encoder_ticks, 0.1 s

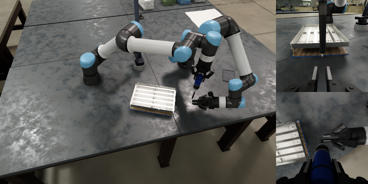R joints 46 48 30 78 91 -96, 520 247 290, 0 -2 -100, 61 79 -1, 38. L joints -18 37 97 67 50 15, 537 272 66, -47 -83 -30, -87 49 0, 14. Camera 1227 -321 1076, -65 16 -74, 24 97 0
2573,2592,2392,2940,3082,954,38,1844,2469,3153,2813,2620,2223,14

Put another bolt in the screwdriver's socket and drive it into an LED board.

2573,2551,2453,2960,3082,942,0,1823,2479,3127,2795,2642,2222,17
